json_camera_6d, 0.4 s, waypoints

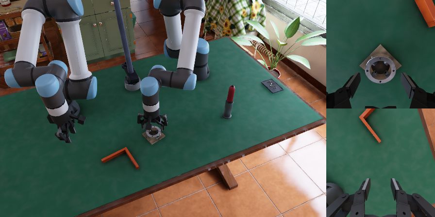R -399 110 1133, 4 71 70, -13 70 -70, 46. L -50 95 1329, 3 70 71, -99 -7 12, 85. Camera 1825, -4 -71 -71
{"right": {"position": [-0.399, 0.110, 1.133], "rotation": [0.991, 0.061, -0.121, -0.129, 0.703, -0.700], "gripper": 0.046}, "left": {"position": [-0.050, 0.095, 1.329], "rotation": [-0.132, 0.709, -0.693, -0.991, -0.071, 0.115], "gripper": 0.085}}

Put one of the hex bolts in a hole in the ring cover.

{"right": {"position": [-0.399, 0.110, 1.133], "rotation": [0.991, 0.061, -0.121, -0.129, 0.703, -0.700], "gripper": 0.046}, "left": {"position": [-0.051, 0.073, 1.307], "rotation": [-0.132, 0.710, -0.692, -0.991, -0.073, 0.115], "gripper": 0.085}}
